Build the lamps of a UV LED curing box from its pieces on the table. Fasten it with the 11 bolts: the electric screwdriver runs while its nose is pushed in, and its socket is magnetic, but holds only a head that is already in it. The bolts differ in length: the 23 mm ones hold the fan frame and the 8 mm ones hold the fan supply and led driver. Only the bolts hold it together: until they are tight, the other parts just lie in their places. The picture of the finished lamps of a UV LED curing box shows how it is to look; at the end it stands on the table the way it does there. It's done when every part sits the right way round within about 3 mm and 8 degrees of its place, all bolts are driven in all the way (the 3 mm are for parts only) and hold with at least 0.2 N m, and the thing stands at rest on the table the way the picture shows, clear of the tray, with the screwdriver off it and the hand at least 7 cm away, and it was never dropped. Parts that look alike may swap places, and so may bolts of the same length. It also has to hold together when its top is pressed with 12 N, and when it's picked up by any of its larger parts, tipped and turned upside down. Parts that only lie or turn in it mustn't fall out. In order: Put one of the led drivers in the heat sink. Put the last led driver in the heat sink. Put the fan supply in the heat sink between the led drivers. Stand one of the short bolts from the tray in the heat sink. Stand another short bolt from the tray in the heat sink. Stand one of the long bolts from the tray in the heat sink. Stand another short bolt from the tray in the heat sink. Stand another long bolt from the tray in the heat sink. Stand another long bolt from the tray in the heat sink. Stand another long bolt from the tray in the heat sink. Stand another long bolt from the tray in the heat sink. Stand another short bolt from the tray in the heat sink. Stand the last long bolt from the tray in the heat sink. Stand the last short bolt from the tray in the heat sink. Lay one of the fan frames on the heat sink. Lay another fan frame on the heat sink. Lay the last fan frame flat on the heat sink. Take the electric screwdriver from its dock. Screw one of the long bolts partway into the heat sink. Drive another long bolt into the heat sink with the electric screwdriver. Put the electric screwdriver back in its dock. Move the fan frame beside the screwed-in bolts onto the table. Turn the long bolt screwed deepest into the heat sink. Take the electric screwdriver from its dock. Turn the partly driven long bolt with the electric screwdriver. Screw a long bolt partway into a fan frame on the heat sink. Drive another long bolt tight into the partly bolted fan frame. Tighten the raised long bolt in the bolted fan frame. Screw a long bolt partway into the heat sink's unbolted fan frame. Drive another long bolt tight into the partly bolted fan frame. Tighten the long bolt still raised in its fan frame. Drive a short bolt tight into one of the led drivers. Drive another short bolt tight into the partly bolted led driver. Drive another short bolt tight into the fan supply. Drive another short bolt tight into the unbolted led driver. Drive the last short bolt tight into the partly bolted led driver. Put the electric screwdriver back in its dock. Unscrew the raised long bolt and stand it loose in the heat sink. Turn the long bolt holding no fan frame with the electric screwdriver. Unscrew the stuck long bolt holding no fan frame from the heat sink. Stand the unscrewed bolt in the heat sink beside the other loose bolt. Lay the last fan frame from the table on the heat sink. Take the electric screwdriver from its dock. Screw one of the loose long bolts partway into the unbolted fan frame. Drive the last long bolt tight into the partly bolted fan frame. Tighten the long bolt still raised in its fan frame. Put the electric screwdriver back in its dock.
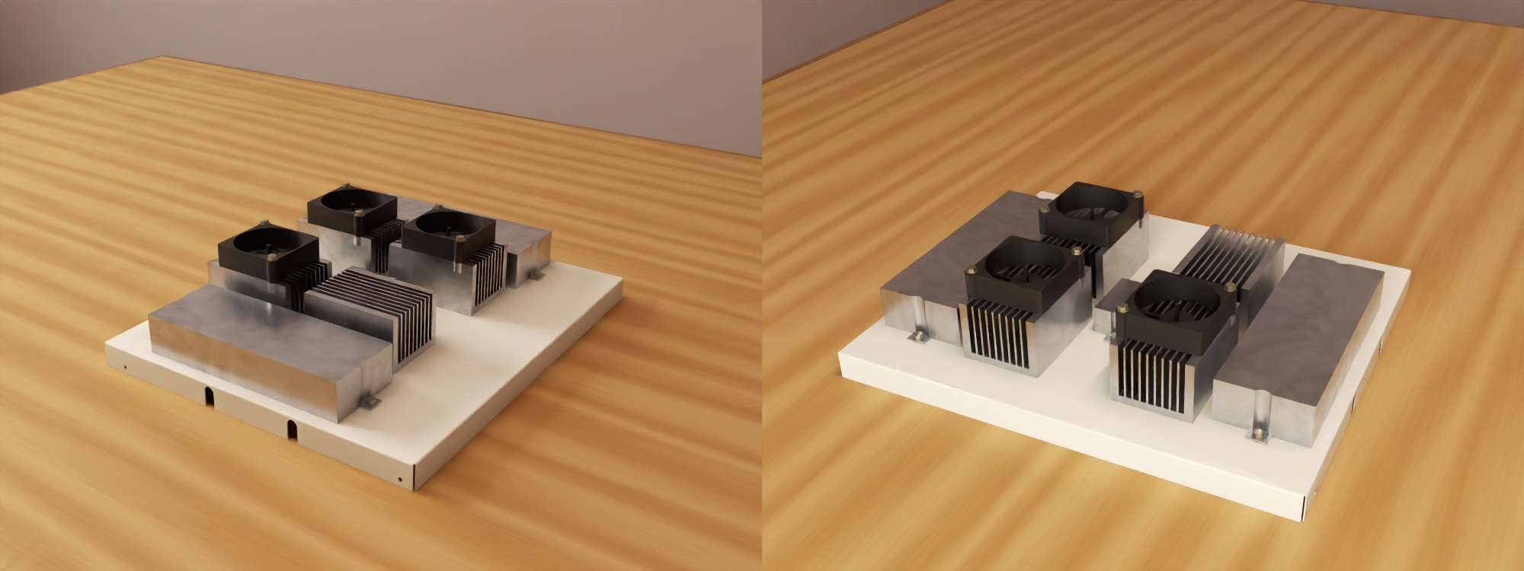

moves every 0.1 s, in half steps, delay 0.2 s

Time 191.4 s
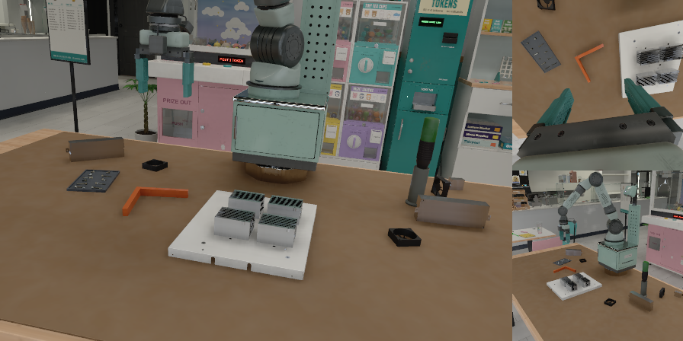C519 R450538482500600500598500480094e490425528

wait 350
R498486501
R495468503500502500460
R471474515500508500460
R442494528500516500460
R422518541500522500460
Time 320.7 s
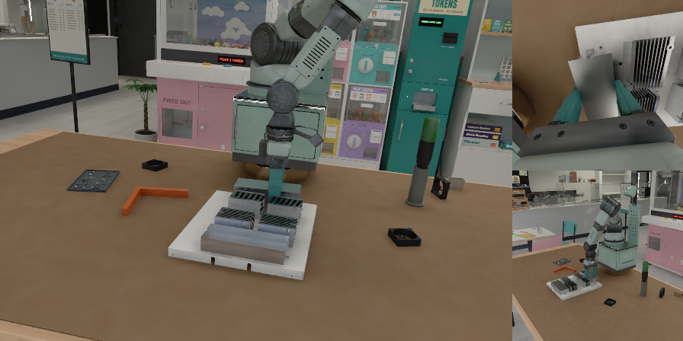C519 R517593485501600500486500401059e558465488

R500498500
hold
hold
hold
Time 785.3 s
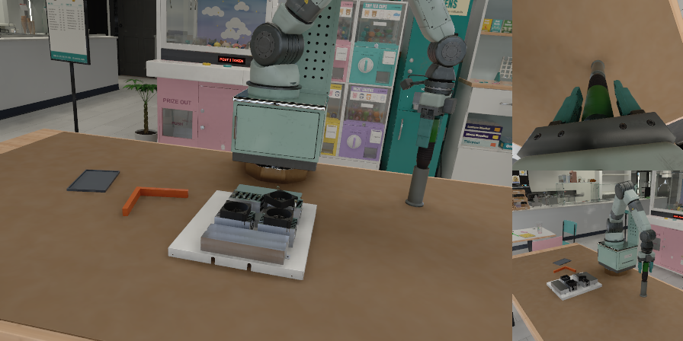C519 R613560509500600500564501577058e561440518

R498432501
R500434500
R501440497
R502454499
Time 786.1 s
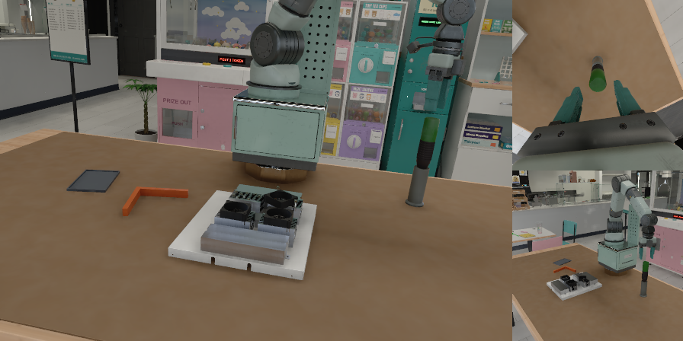C519 R613539509500600500564500577058e550431524

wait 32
R500486500
R496470498
R480472475499502498500
R460488445500502500510
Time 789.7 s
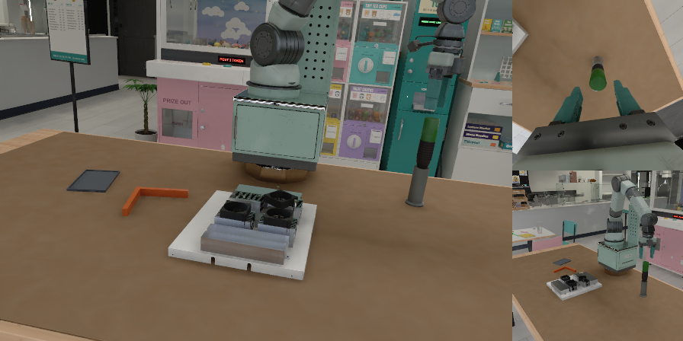C519 R613538509499600500564500577058e549430525

R441508424502502499500
R432520418502502499500
R425528423500504500500
R420532426
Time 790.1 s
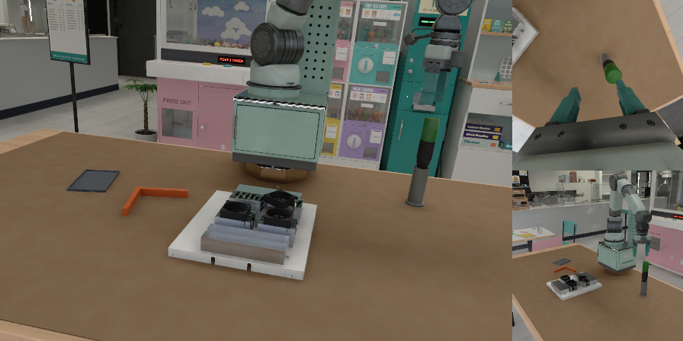C519 R604536497500600500565500576068e543429521

R417534431498504501500
R414534435
R415534439500502500500
R413534443500502500500
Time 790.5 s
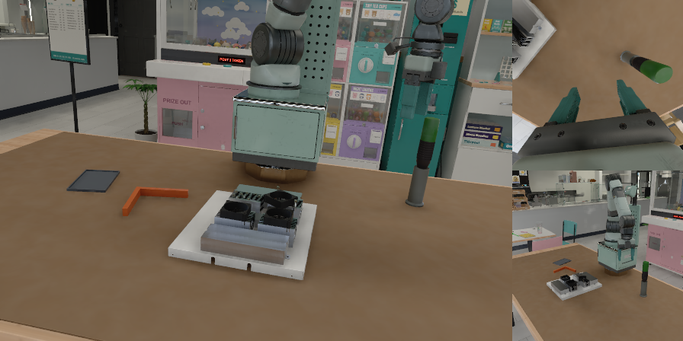C519 R588543482500600500567500574068e537430516

R412536449500504500500
R412536453
R409540458500504500500
R405544463
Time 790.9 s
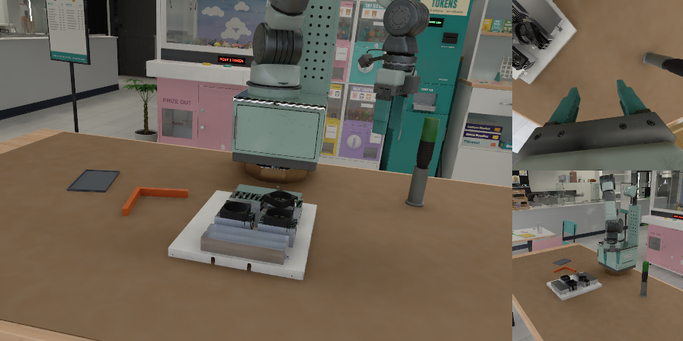C519 R570550471500600500568499573068e530432509

R400546471498504501500
R402546477
R404546483500502500500
R401550486500502500500
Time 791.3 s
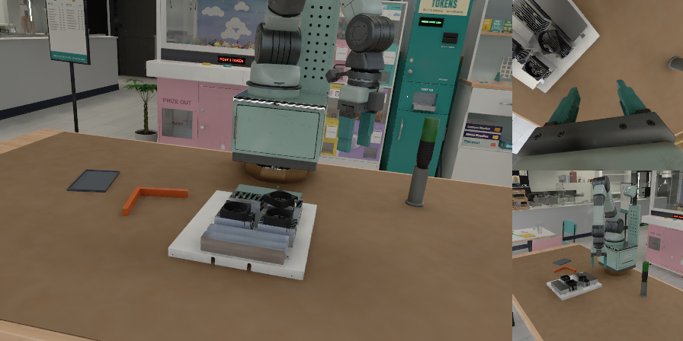C519 R550559464500600500570500571068e522435503

R402554492500504500500
R406556497
R419554502
R433552505498502501500
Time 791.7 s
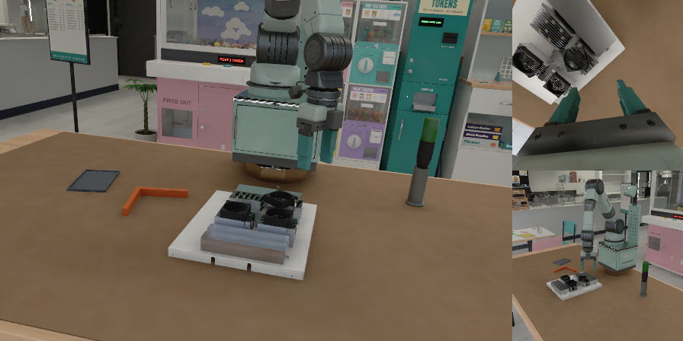C519 R530570461501600500571499570068e513440495

R457550505
R482544502
R498528501
hold
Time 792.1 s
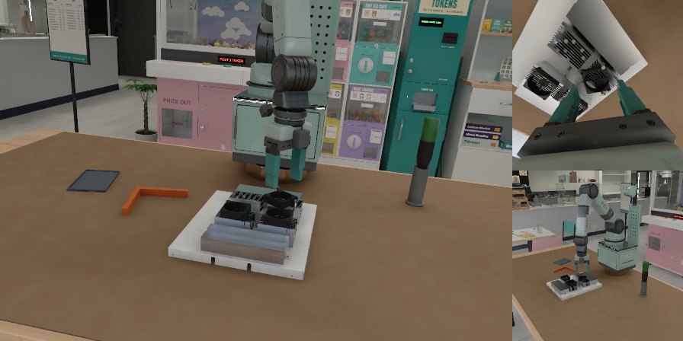C519 R518581462501600500572500569068e509446489

hold
hold
hold
hold
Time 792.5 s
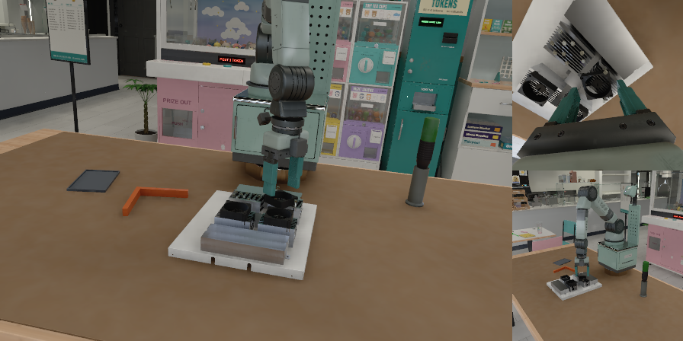C519 R518583462500600499572500569068e510447488

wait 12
R500502500
R500514500
R500526500
R500530500
R500528500
R500516500
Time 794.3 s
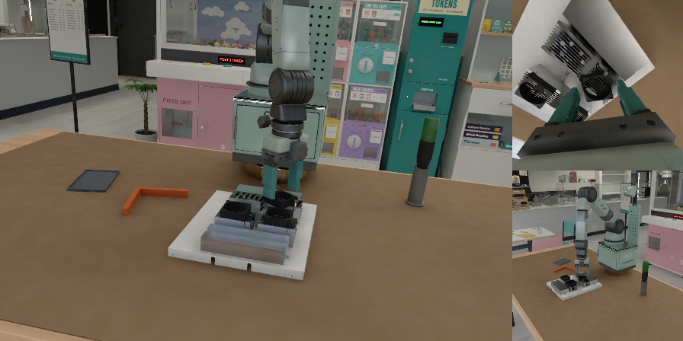C519 R519586462500600500572500569068e511450485

R500508500
hold
R500500500500500500460
R500498500500500500460
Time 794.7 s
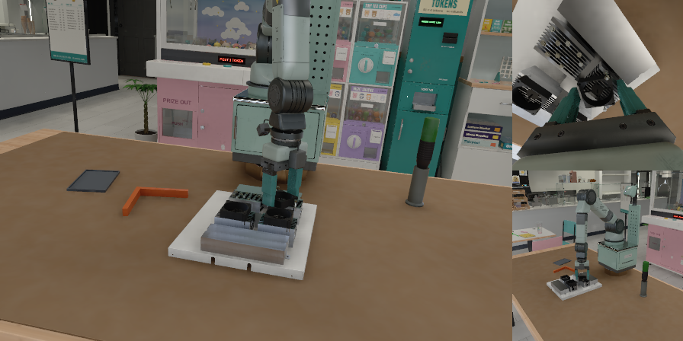C519 R518589462500600499572500569068e512452483

R500498500500500500460
hold
R500500500500500500460
R500500500500500500490
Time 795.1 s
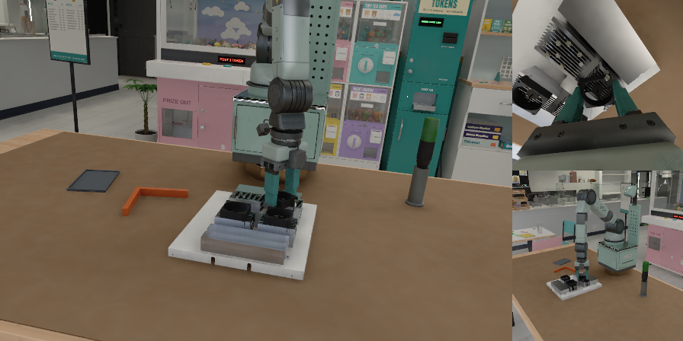C519 R518589462500600499572500569052e512452484

R500500500500500500490
R500500500500500500490
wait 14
R503494498
R505488497
R502482496
R502482499
R500482500
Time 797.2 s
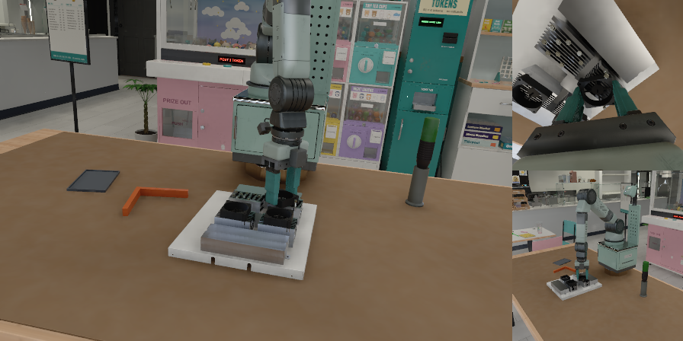C519 R519588462500600499572500569052e512450485

R500482500
R500480500
R502478499
R508472494
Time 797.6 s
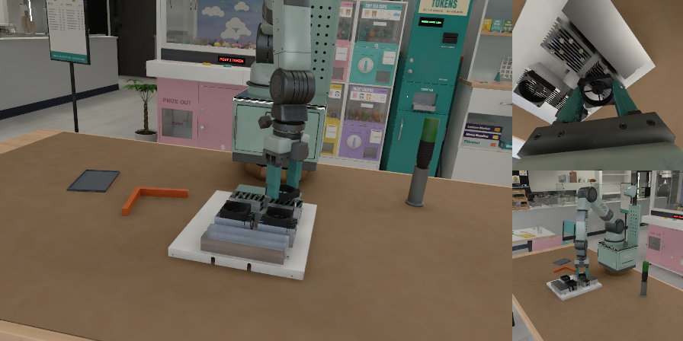C519 R519584461500600499572500569052e511447488

R524474486
R550488471
R573508458
R588526455
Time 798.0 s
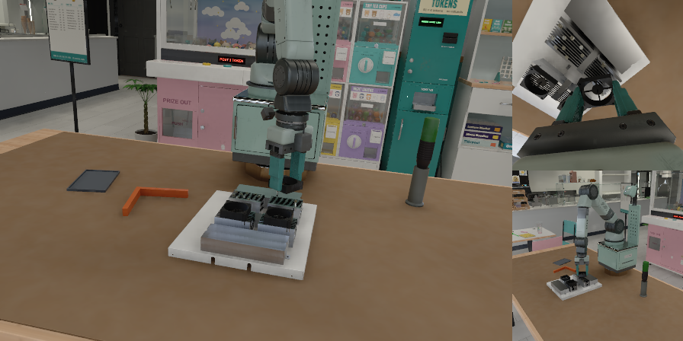C519 R522579459500600499572500569052e513445490

R595538462
R597552468500500500500
R590562475
R569568484
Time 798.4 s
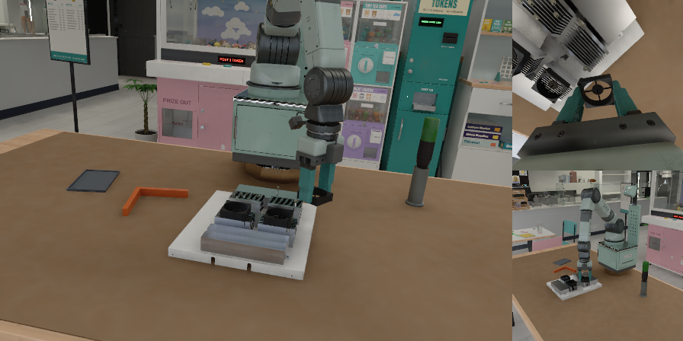C519 R541584451500600500572500569052e526454483

R549566491
R527556494
R512538497500500500500
R502522499
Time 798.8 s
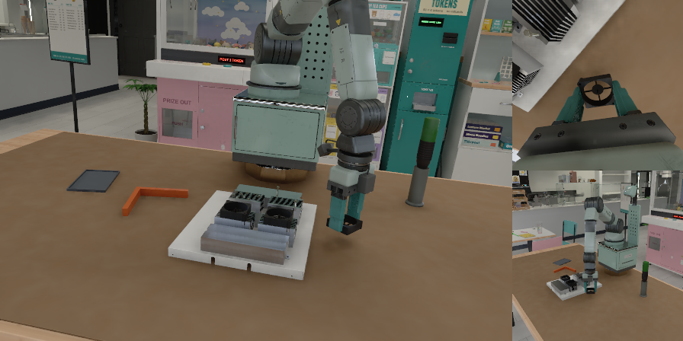C519 R554598448500600500572500569052e536466477

hold
hold
hold
hold
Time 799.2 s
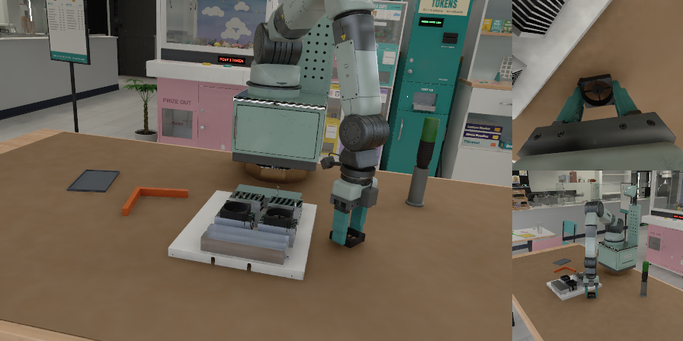C519 R554602448500600500572500569052e537469476

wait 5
R502502499
R501506497
R502510499
R500510500
R500510500
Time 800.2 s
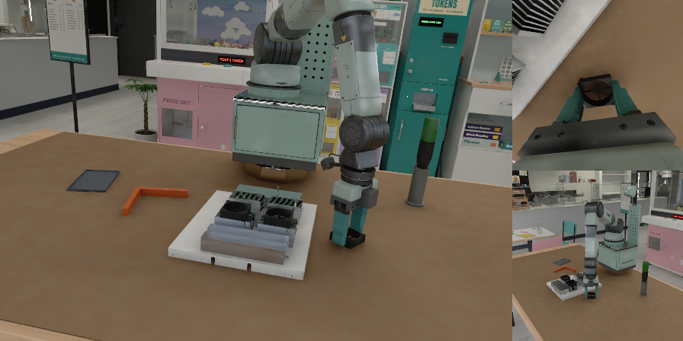C519 R555603447500600500572500569052e537470475

R500510500
R500500500
hold
hold
hold
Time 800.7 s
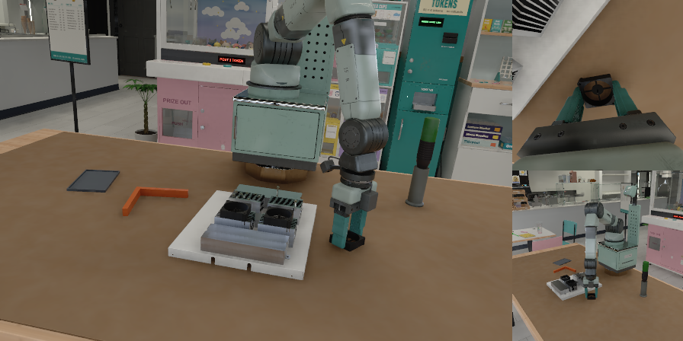C519 R555604447500600500572500569052e537470475

hold
hold
hold
hold
R500500500500500500516
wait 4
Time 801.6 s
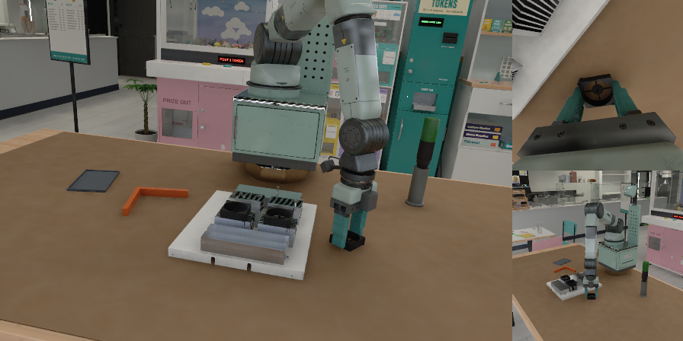C519 R555604447500600500572500569062e537470475

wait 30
R500496500
R498482501
R494464502500498500460
R481452504500490500460
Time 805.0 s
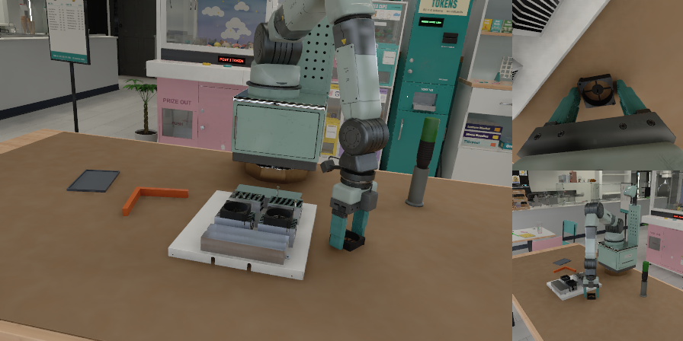C519 R555603447500600500572500569068e537469476

R466448506500480500460
R452450508500474500460
R449456511500470500471
R447458514500468500500
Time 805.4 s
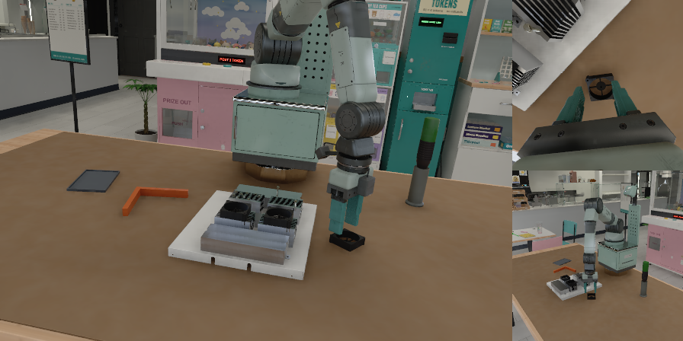C519 R550593448500600500565500576037e529460479

R445458518500468500500
R446462520500468500500
R445468518500468500500
R444472521500466500500
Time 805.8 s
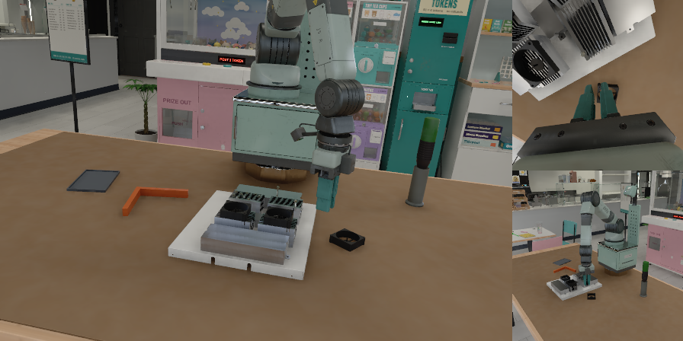C519 R538585451500600499547500588015e518452484

R447478522501468502500
R464498518503476501500
R478514510502486499500
R493518505500494500500
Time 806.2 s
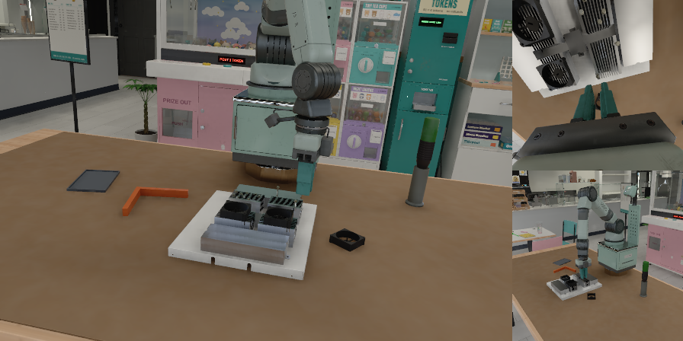C519 R528580456500600500525500597015e509448487

R498512501
R500508500
R499506498
R502506499
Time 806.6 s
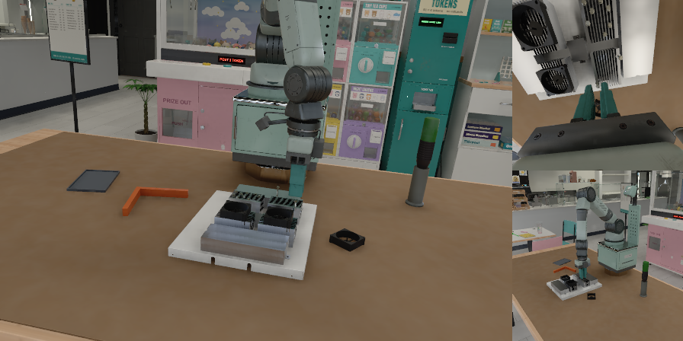C519 R526583457500600500521500598015e509450486

R502506499
hold
hold
hold
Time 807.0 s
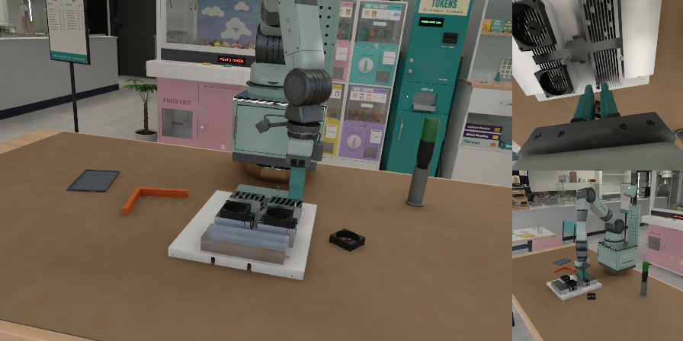C519 R526584456500600500521500598015e509450485

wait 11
R500502500
R501508502
R501512502
R501514502
R500512500
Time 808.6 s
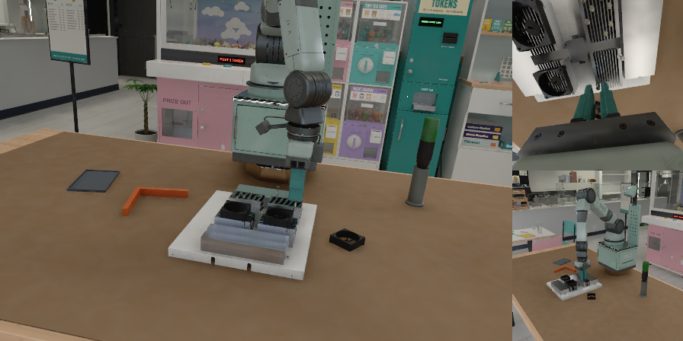C519 R526585457500600500521500598015e510451484

R500512500
R500510500
hold
hold
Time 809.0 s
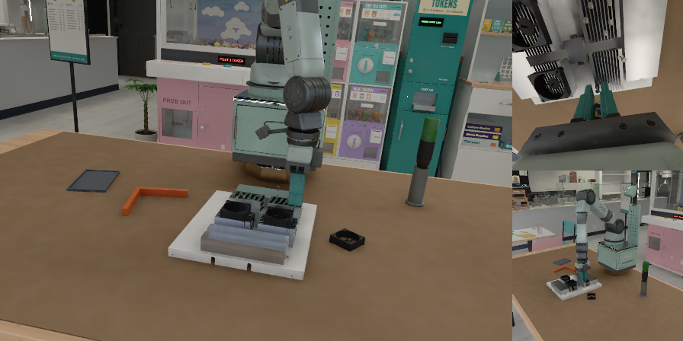C519 R526588457500600500521500598015e511453483

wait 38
R502500499
hold
hold
hold
hold
hold
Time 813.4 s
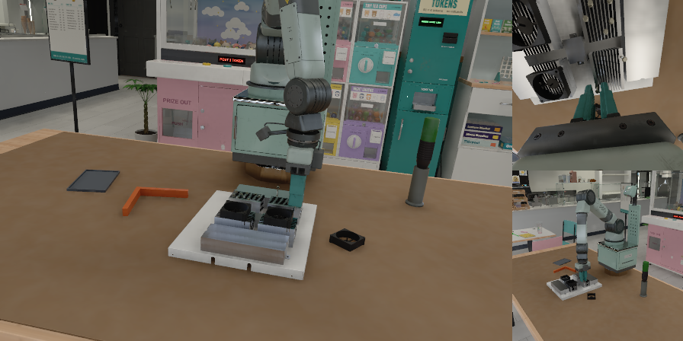C519 R526588457500600500521500598015e511453483

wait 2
R500500500500500500495
hold
R500500500500500500495
R500500500500500500497
hold
R498500501500500500497
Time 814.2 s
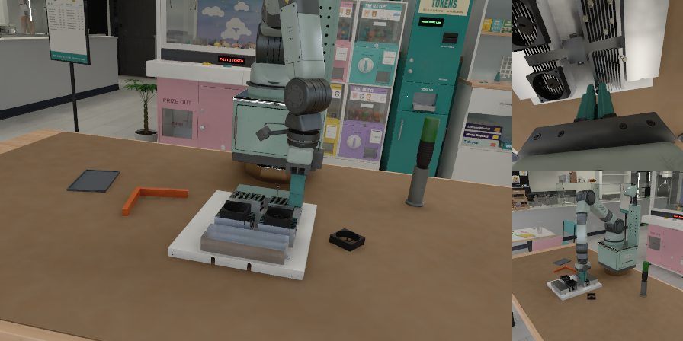C519 R526588456500600500521500598007e511453483

hold
hold
R500500500
hold
